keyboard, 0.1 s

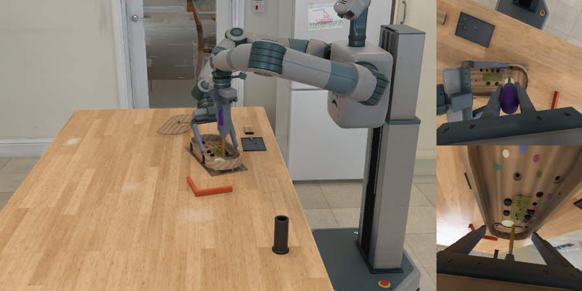R -5 734 1872, 26 70 -66, 93 0 37, 128. L 15 653 1856, 3 100 2, 53 0 -85, 34. Base. Camera 1562, 0 36 93, 100 1 0

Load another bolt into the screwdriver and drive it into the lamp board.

L> d1 x10
